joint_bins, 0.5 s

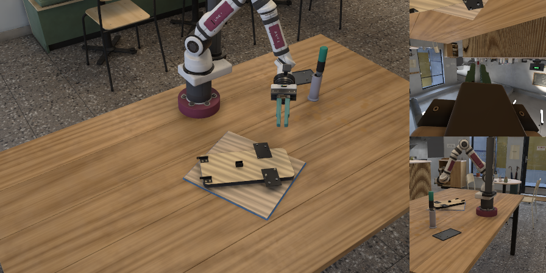R joints -31 32 123 -121 79 -42, 456 13 212, 71 -63 -30, 68 73 9, 11. Camera 1183 -754 1045, -63 42 -65, 55 83 0

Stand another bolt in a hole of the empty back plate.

111 62 130 175 134 106 35
